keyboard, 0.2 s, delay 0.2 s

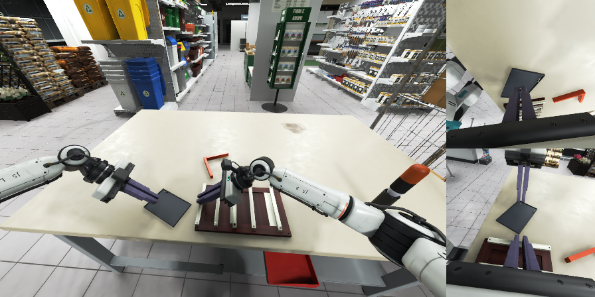R -80 481 318, -75 66 5, 6 0 100, 9. L -248 474 313, 64 77 1, 2 -3 100, 6. Base. Head 4 38. Camera 519, 0 61 79, 100 0 0

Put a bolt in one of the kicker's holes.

L> d8 r1 s4 i5 e6 j1 x6
